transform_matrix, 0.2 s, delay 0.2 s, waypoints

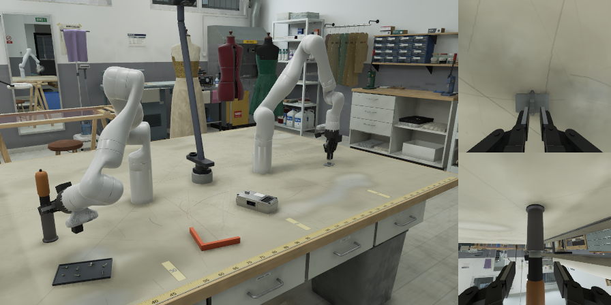R 259 -690 135, -88 -23 -42, 26 -97 0, 59. L 186 706 55, 0 0 -100, -21 98 0, 16. Camera 1424 -866 599, -78 56 -27, 58 81 0
right matrix: 0.409 0.255 -0.876 0.259 0.110 -0.967 -0.231 -0.690 -0.906 -0.002 -0.423 0.135; gripper: 0.059
left matrix: -0.977 -0.215 -0.001 0.186 -0.215 0.977 0.004 0.706 0.000 0.004 -1.000 0.055; gripper: 0.016

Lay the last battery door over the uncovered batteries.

right matrix: 0.409 0.255 -0.876 0.259 0.110 -0.967 -0.231 -0.691 -0.906 -0.002 -0.423 0.135
left matrix: -0.977 -0.215 -0.001 0.187 -0.215 0.977 0.004 0.702 0.000 0.004 -1.000 0.037
